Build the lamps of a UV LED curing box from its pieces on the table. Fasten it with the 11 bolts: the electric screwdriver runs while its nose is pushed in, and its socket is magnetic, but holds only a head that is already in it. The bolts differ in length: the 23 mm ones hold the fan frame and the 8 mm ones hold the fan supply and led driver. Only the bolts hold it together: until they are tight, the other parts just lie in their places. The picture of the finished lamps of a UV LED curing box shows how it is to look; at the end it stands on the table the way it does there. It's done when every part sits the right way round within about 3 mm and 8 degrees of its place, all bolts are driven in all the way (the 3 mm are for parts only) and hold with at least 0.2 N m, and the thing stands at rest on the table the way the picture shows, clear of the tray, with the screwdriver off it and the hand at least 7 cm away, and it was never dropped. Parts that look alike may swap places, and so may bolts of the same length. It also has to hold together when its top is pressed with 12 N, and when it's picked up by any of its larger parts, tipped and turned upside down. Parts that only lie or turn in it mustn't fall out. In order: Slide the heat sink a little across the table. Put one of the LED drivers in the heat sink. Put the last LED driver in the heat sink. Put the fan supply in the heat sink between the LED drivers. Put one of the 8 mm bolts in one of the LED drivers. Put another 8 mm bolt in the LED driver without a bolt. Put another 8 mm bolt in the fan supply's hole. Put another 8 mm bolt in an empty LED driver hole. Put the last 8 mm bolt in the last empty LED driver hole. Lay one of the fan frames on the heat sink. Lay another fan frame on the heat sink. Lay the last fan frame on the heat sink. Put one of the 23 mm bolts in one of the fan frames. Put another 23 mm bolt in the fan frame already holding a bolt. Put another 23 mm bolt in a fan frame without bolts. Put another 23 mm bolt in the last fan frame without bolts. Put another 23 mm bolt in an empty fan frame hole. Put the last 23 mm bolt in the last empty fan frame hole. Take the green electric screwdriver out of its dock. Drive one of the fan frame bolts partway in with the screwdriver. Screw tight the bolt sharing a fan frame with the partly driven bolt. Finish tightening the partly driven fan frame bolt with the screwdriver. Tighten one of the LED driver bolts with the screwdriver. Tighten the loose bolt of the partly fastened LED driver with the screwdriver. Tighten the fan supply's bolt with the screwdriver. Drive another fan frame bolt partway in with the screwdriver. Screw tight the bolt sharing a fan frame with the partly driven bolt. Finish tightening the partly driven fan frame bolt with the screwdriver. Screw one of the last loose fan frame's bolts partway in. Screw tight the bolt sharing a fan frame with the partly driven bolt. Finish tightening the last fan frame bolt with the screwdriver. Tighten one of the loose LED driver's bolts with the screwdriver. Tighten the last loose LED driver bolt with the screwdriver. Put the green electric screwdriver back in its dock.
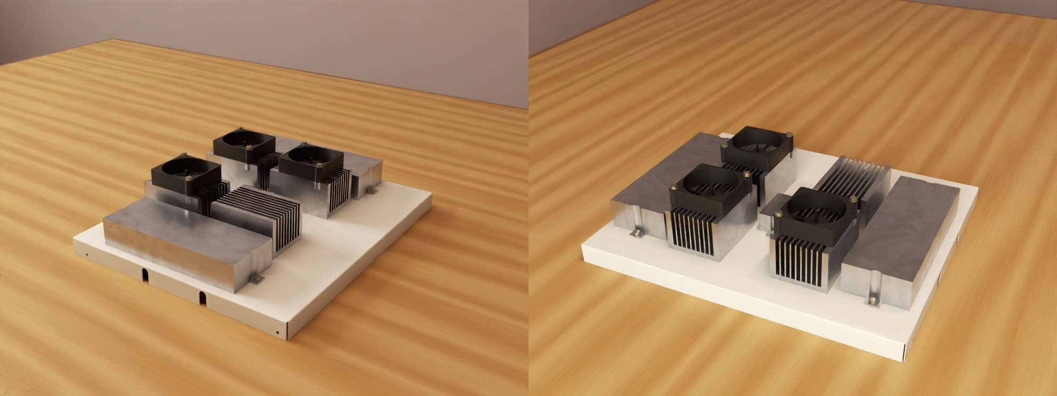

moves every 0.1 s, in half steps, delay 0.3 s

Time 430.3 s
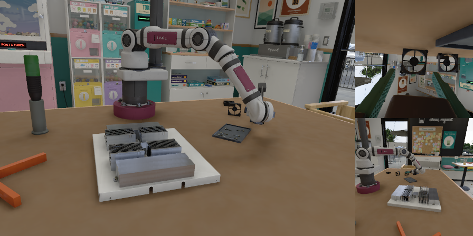C517 R583561478532526591406497534069

R505508511
R504504507
R502504506
hold
R499502502
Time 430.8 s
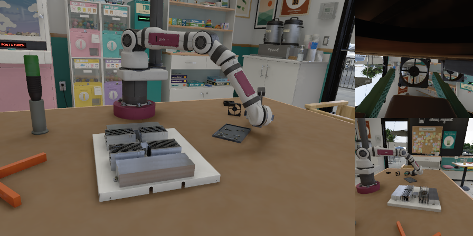C517 R585566484532526591406497534069

R500500500500500500460
R500500500500500500460
R500500500500500500460
R500500500500500500460
R500500500500500500490
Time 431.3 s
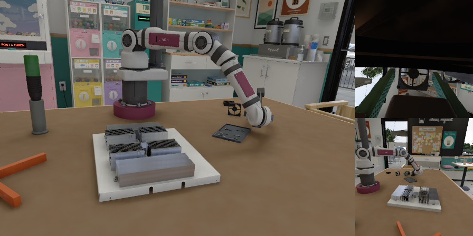C517 R585566485533526591406497535066

R500500500500500500490
R500500500500500500490
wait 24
R500492500
R500476500
R494460493497500503500
R482454480493500506500
R466454462488504510500
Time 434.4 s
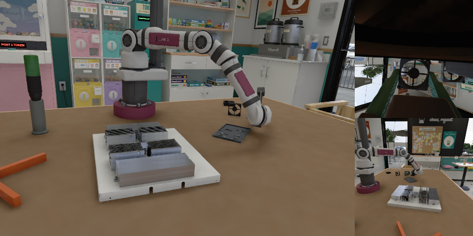C517 R585565485533526591406497535052

R452454441481506514500
R442458429476506517500
R435466425473506522500
R430472424474510524500
R429474425472512525500
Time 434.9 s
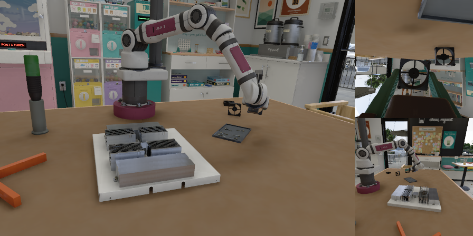C517 R577554475535538586408494540052

R427476427472510525500
R425482428472512527500
R421486427473514529500
R415488427471514529500
R410486426471514529500
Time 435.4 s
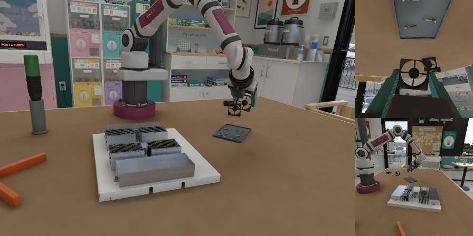C517 R560547457533564570415487551052

R406484427471516529500
R405486431469518530500
R404490434470520532500
R403496436470520532500
R402500441468520532500
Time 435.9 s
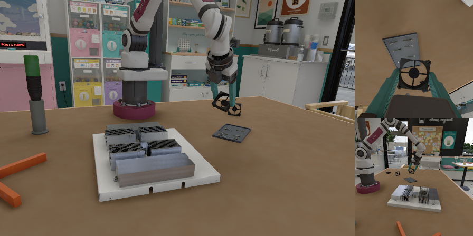C517 R538543438524585547428483567052

R401504443468520534500
R397508446466522535500
R398510450466522535500
R399510454466522535500
R409516459470520532500
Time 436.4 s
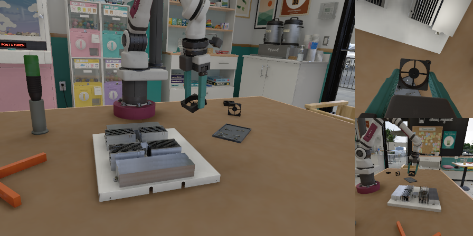C517 R513543423505598519446487583052

R424528466475516528500
R443536475481512522500
R466540485487506514500
R486538494
R495528497497500503500
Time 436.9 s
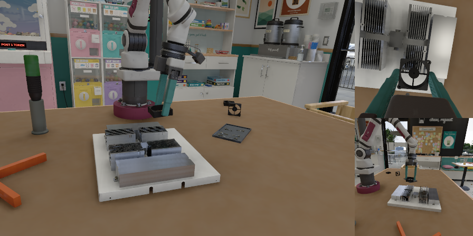C517 R491549413481598496464497593052

R498516499
hold
R500502500
hold
hold
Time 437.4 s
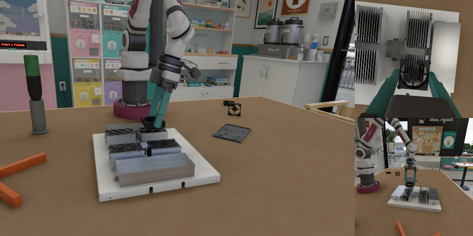C517 R488556412477597492466500594052

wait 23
R500502500
R500506500498500501500
R498508501
R498508501
R500506500
R500504500
R500504500
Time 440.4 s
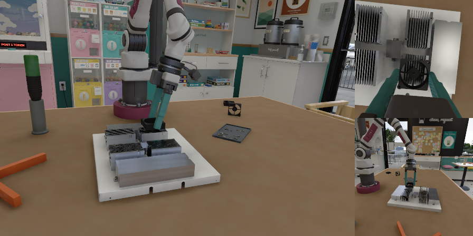C517 R487557412476597491466500594052

hold
R501502502
R501502502
hold
hold
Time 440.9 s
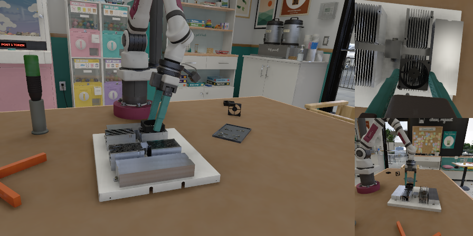C517 R487558412476597491466500594052

R499502502
R501504502
hold
hold
hold
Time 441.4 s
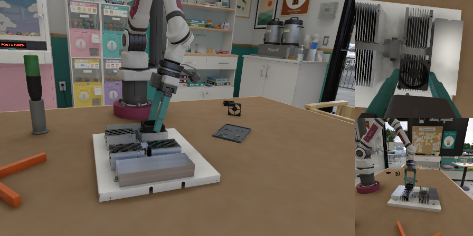C517 R487559412477597491466501594052

hold
hold
hold
hold
hold
